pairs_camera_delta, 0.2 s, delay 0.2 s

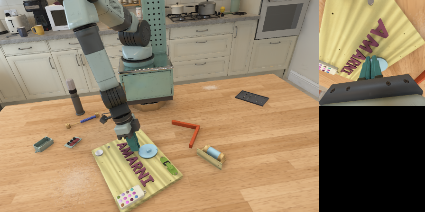R -93 157 746, 27 86 43, 15 -48 86, 6. Camera 575, -7 -84 -54

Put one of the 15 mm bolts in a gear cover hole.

position x=+1 y=+5 z=+3 grip=-6
